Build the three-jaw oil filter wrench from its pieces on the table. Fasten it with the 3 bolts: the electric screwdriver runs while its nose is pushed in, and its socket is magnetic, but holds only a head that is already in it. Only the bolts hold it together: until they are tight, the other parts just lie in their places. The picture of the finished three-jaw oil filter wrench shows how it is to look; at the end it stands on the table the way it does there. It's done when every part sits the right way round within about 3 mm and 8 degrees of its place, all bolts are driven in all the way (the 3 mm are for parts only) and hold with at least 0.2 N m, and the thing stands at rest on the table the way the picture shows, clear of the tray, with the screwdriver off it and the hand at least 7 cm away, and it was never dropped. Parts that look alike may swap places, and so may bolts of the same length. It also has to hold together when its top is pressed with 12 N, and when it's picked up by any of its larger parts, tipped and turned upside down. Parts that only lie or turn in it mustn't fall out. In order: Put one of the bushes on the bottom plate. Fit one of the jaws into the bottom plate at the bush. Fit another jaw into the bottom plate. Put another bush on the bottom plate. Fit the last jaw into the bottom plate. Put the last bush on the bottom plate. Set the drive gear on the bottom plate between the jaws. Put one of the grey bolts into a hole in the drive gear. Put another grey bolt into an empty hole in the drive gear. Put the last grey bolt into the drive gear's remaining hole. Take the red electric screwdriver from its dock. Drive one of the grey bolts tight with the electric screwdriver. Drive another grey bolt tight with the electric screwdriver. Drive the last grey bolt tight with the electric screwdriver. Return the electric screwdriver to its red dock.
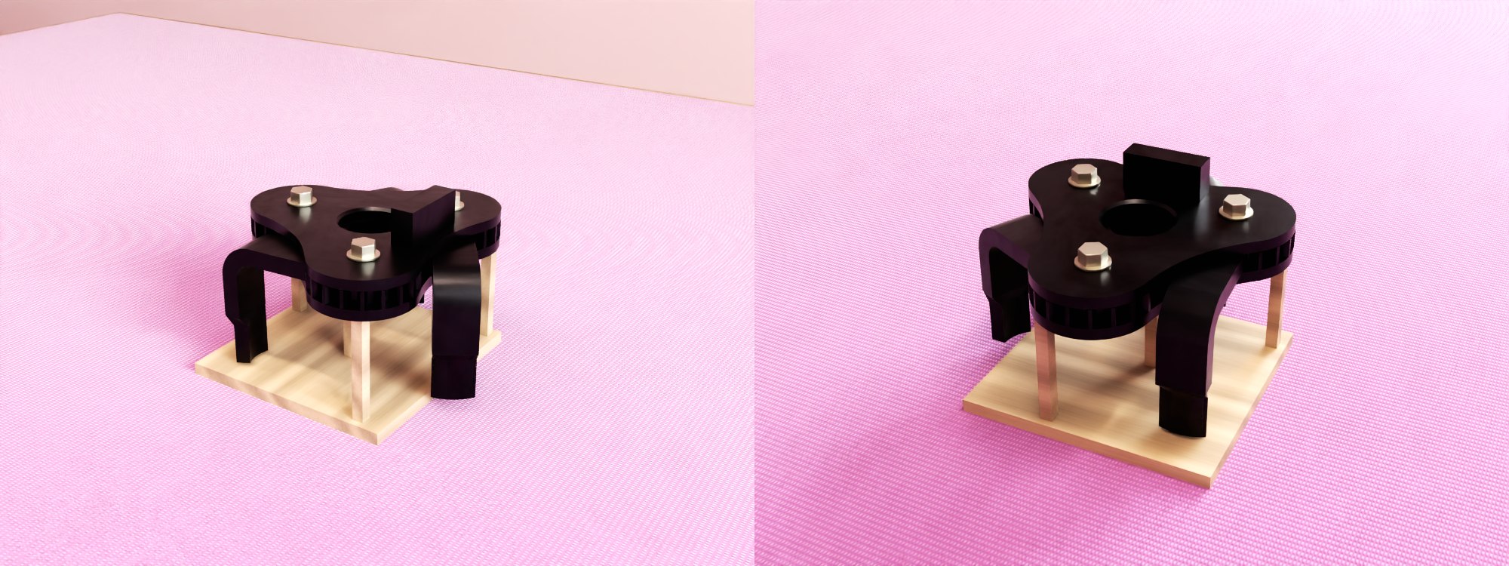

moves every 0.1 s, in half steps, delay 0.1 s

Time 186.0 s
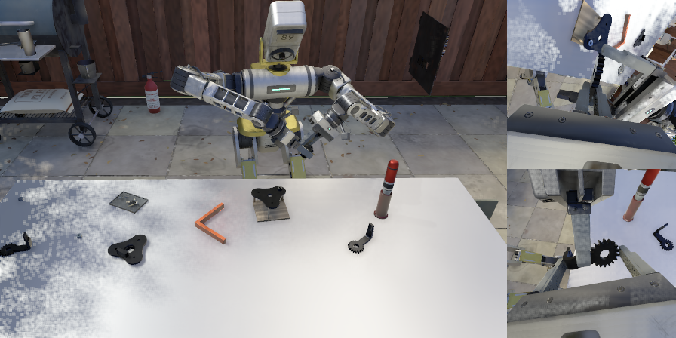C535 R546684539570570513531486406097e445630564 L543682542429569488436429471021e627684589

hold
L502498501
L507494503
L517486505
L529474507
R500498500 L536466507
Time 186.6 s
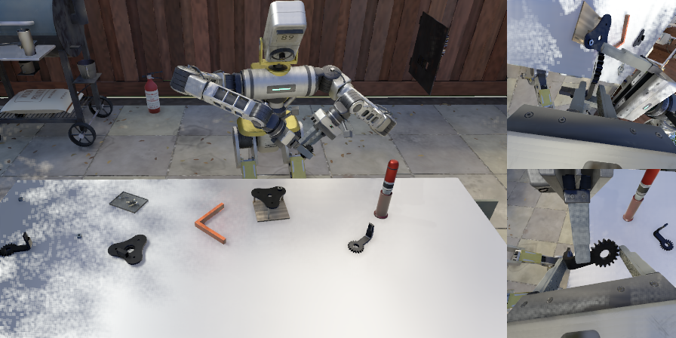C535 R547684539570570513531486406097e445630564 L547679543429569488436429471021e629683590

L538462506
L535464505
L524474505
L516484504
hold
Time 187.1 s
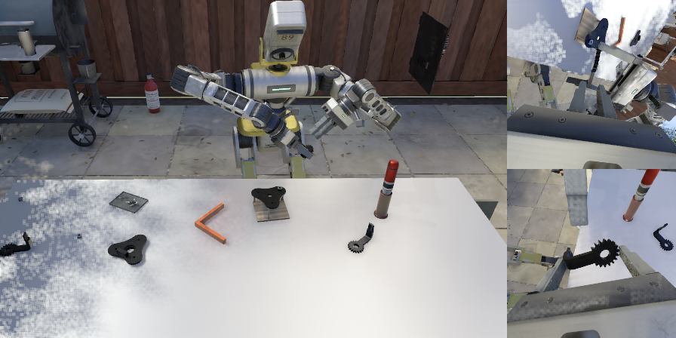C535 R547684539570570513531486406097e445630564 L555671545429569488436429471021e632679592

hold
hold
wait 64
R499500497506506502500
R495502496514514508500
R491504490527528515500e520472508
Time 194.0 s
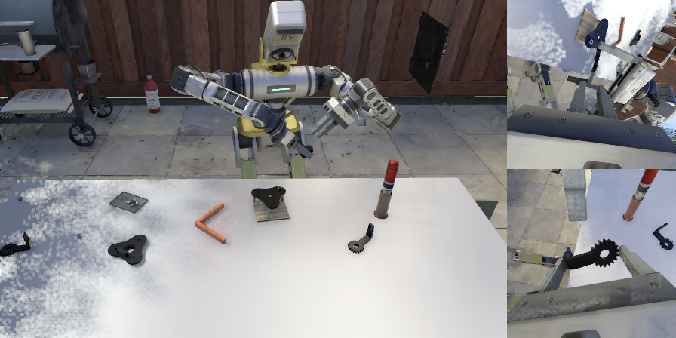C535 R546684539570571513528490405097e446629564 L555671545429569488436429471021e632679592

R489508485539540522500
R486510482547552527500
R484512481550562532500e533474504
R482512480549566534500e527490498
R482512480547568533500e519504490
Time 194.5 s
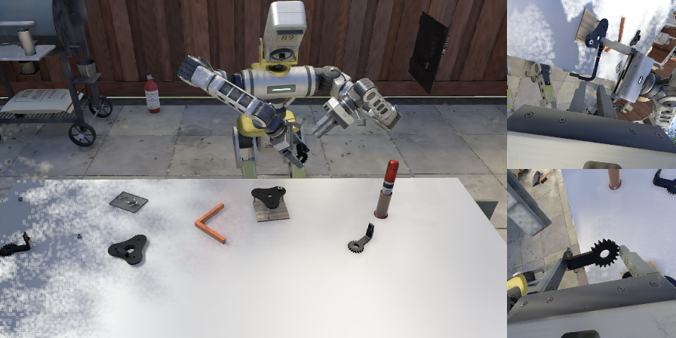C535 R543687535557581514480530407097e454622565 L555671545429569488436429471021e632679591

R482512480545572533500e515510489
R482512480543574534500e521506491
R479512481539574532500e524502492
R479512481536576533500e521506491
R480512479534578535500e523508490
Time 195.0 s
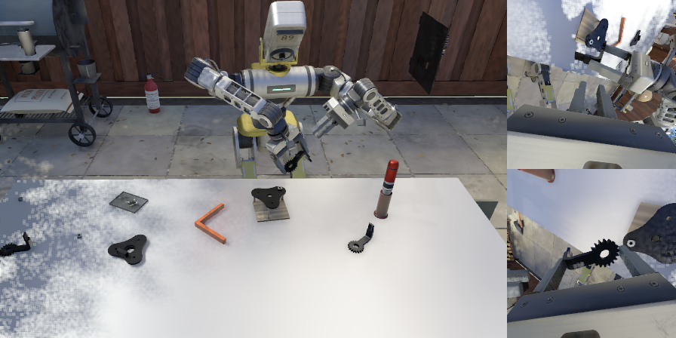C535 R537690529540591515418542460097e460624562 L555671545429569488436429471021e632679591

R483512478530578533500e528508489
R482512480526580534500e527510491
R480510479523580535500e525512490
R482508480519582535500e526512489
R484510481517582534500e531510491
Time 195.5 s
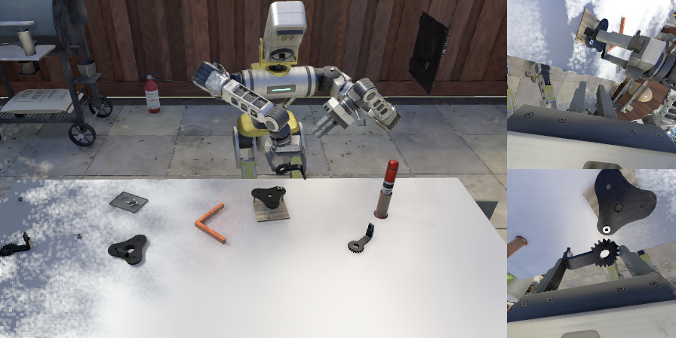C535 R532693523520597515409513539097e467627560 L555671545429569488436429471021e632679591

R481510482512582535500e531512493
R481510482510582536500e527516491
R481508482505576532500
R485506483502566527500e524514494
R490502487501548520500
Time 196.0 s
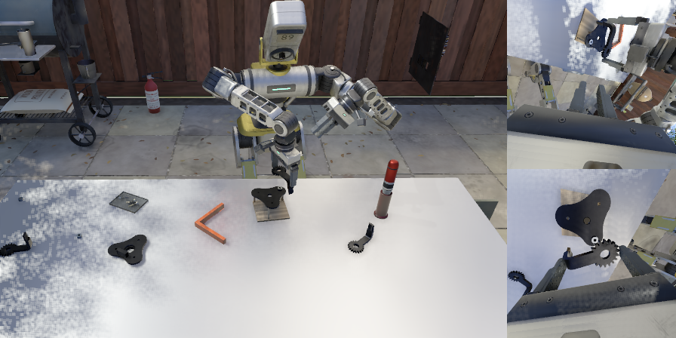C535 R527696518501599516461486591097e475630558 L555671545429569488436429471021e632679592

R492502493499530513500
R496500499500516506500
hold
hold
hold
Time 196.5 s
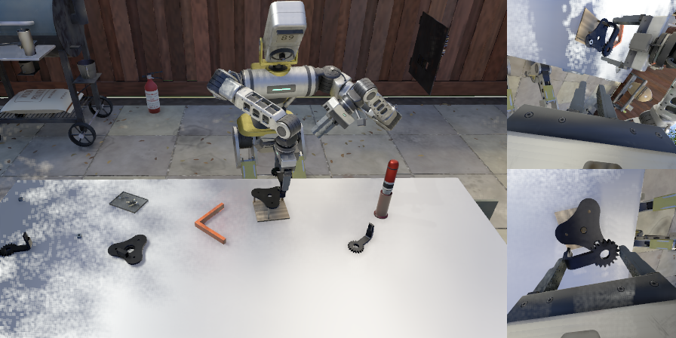C535 R526697517496599516482483597097e477631557 L555671545429569488436429471021e632679591

hold
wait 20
R504504501
R507510503
R509524504500498500500
R510540502
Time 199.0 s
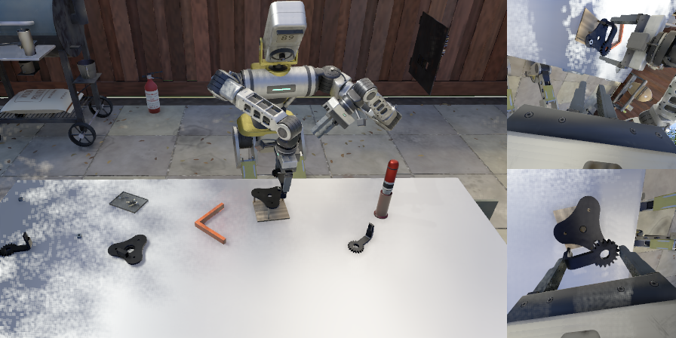C535 R527700517496599516481483597097e477632557 L555671545429569488436429471021e632679591

R508550501
R506554502e501530487
R501542503
R499528502e493524491
R500514500
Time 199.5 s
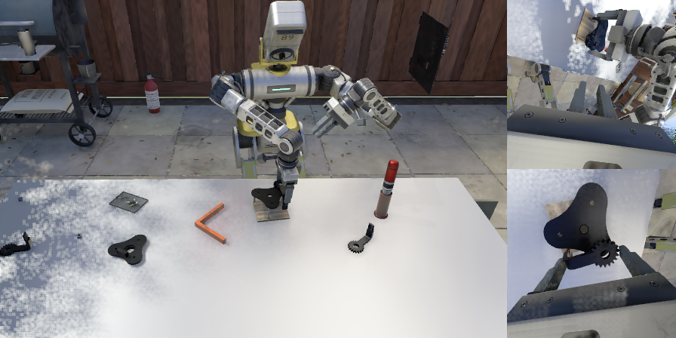C535 R528712518496599516481483597097e477639554 L555671545429569488436429471021e632679591

hold
hold
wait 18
R497500501
R496500500
R496502500
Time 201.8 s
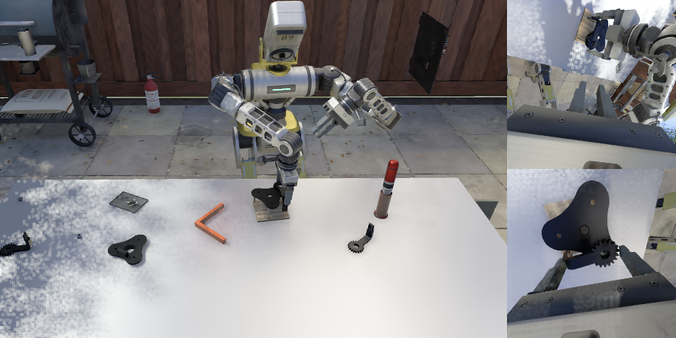C535 R528713518496599516481483597097e477640554 L555671545429569488436429471021e632679591

R500504500
R500506500
R500506500
R498506499
R497506497
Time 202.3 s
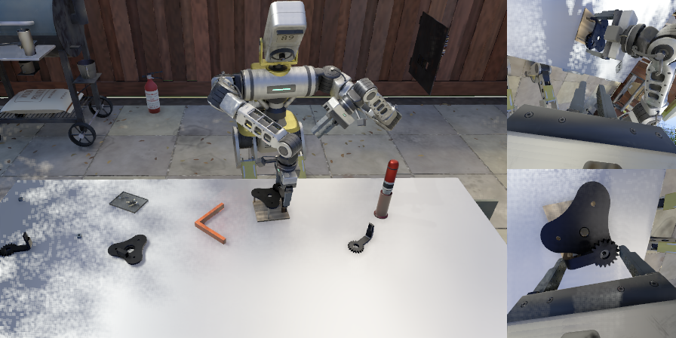C535 R527714518496599516481483597097e477641554 L555671545429569488436429471021e632679591

R497506497
R499506497
hold
hold
hold
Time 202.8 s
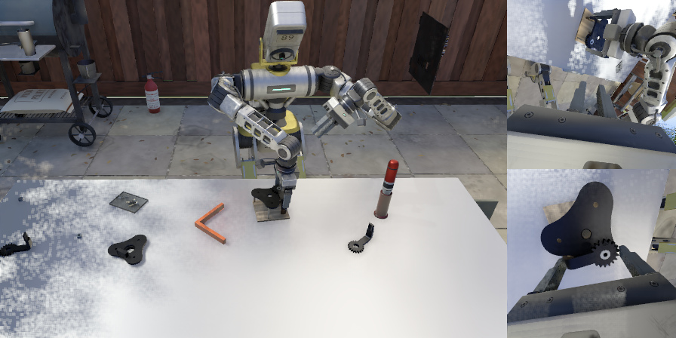C535 R527716517496599517481483597097e477641554 L555671545429569488436429471021e632679591

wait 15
R503500499
hold
hold
R502500501
hold
hold
hold
hold
R500500500500500500514
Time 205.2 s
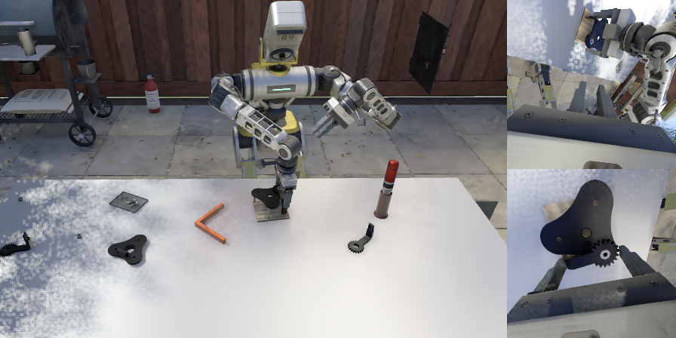C535 R527716517496599516481483597097e477642554 L555671545429569488436429471021e632679591

R500500500500500500508
hold
hold
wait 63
R500496500
R500484500
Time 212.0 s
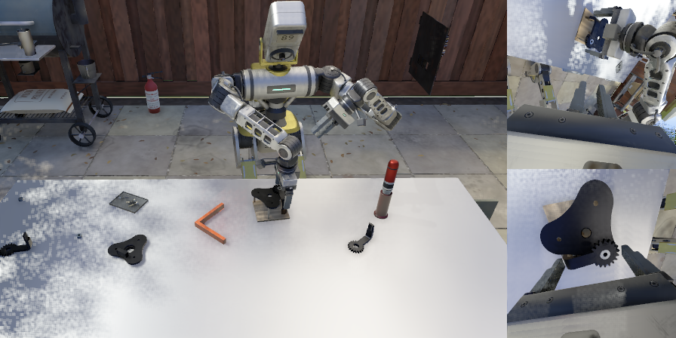C535 R527715517496599516481483597105e477641554 L555671545429569488436429471021e632679591

R500472500
R499458502
R490448509498492499500
R471448531496472494500
R452456552495456492500
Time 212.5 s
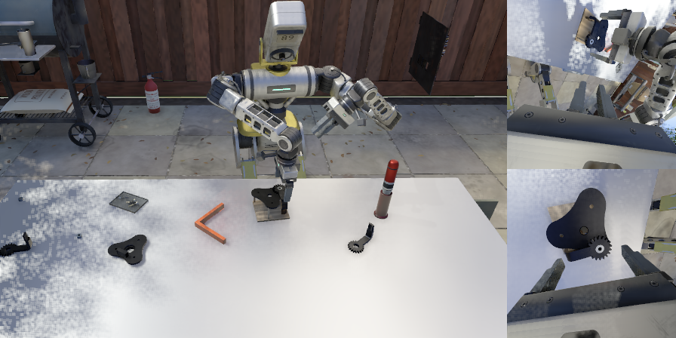C535 R526705519496599515475484596105e471634556 L555671545429569488436429471021e632679591

R440472565495446492500
R436484572495438492500
R432488575493436491500
R430490574492436493500
R431492572493434495500
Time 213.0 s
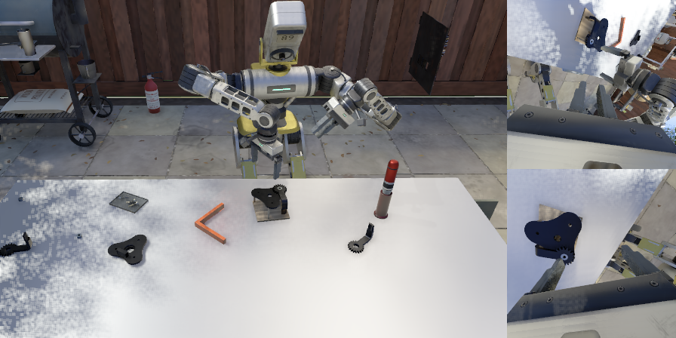C535 R509699538498600507428494569105e444628566 L555671545429569488436429471021e632679591

R434492571493436495500
R438492566493442497500
R446492556494450498500
R461496539498466499500
R479498522499480502500
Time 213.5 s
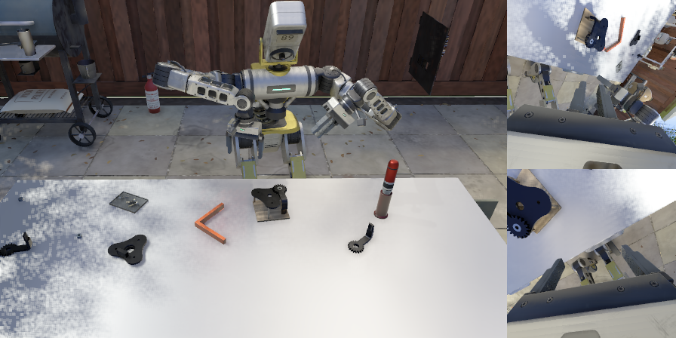C535 R492696555500600499403501523105e423632578 L555671545429569488436429471021e632679591

R490500509
R497500503500498500500
hold
hold
hold
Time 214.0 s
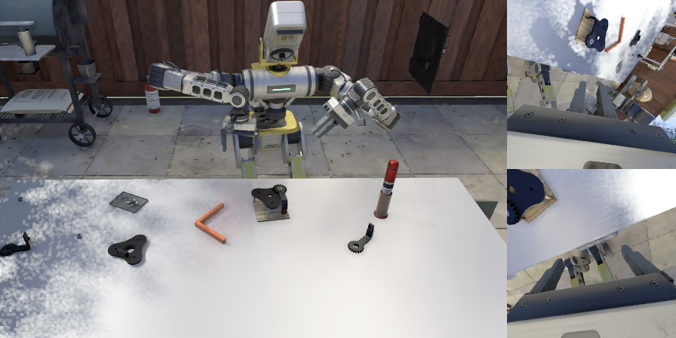C535 R490696557500600499401500517105e422633579 L555671545429569488436429471021e632679591

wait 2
B500500501
R503500499e504492500 L504500500 B500500505
R508500497500498500500 L510500502500498500500 B500500513
R515500495500494500500 L517500505500494500500 B500500521
R522500493500494500500 L523500507500492500500 B500500529
R524500492500494500500 L524500509500494500500 B500500537
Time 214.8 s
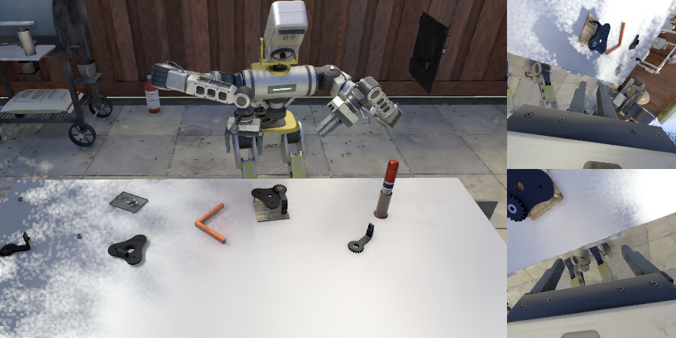C535 R497696554500600499400500510105e430631571 L562670547430569482438429466021e638679601

R524500494500492500500 L524500509500494500500 B500500544
R521500495500492500500 L522500511500494500500 B500500551
R520500497500494500500 L521500512500494500500 B500500557
R520500499500494500500 L519502512500494500500 B500500562
R518500498 L517500511500494500500 B500500567
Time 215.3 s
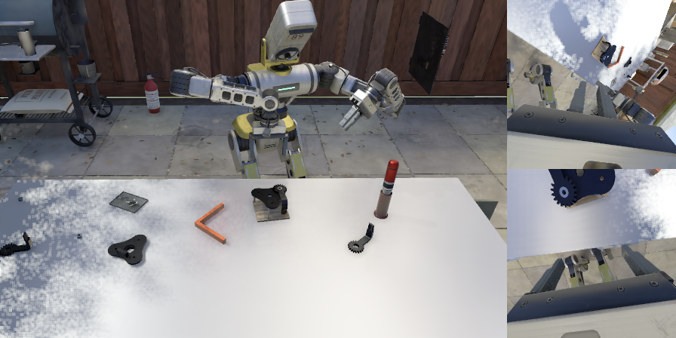C535 R522696550500600499401500484105e453630551 L586671560437569465449429452021e648679631

R515500499500496500500 L513500510500496500500 B500500572
R514500501500494500500 L511500511500496500500 B500500575
R512500502 L509500510 B500500578
R510500502500498500500 L507500509500498500500 B500500580
R508500501500498500500 L506500507500498500500 B500500581
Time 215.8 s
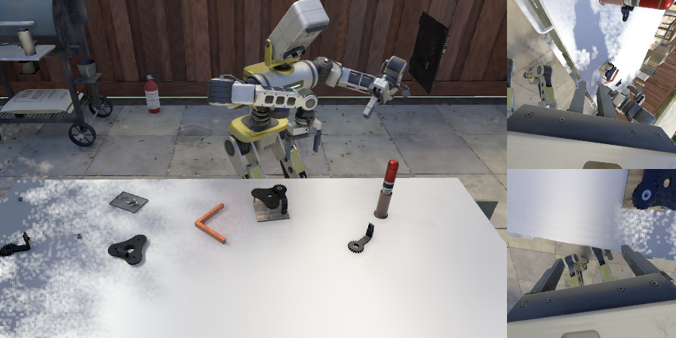C535 R553696554500600499411500453105e488629534 L611671584451569447467429438021e648679671

R506500502 L505500504 B500500581
B500500581
B500500580
B500500578
R497500497 L497500497 B500500575
